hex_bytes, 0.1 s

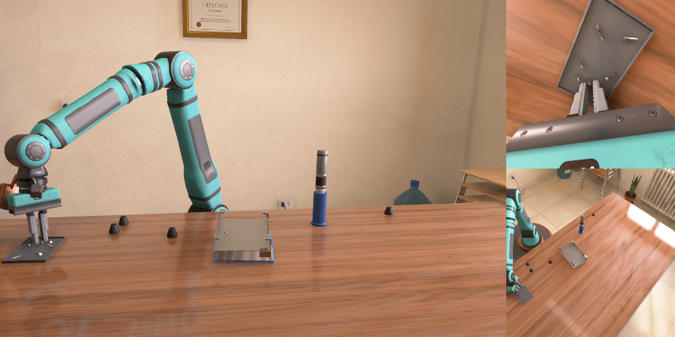R -539 401 1009, 8 99 -7, -69 0 -72, 11. Base. Camera 418, 0 21 98, 100 -2 0

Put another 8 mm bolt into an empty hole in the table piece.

800800800800800800E63800800800
